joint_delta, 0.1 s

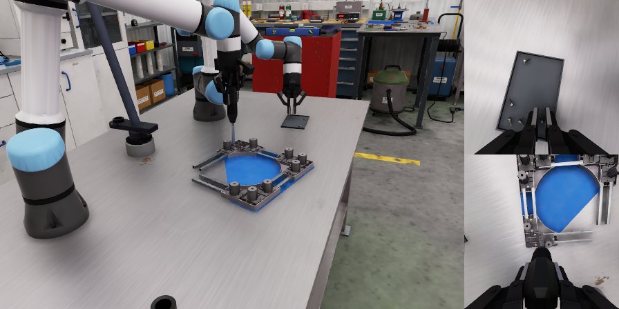R joints 51 14 96 111 89 71, 317 111 962, 0 1 -100, -34 -94 -1, 34. L joints -45 -1 141 131 73 -120, 419 496 803, 10 -31 -95, -96 -28 -1, 9. Camera 791 -895 1283, -39 81 -43, 91 41 -4

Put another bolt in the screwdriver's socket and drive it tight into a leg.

R500500500500500500491 L500500500500500501501
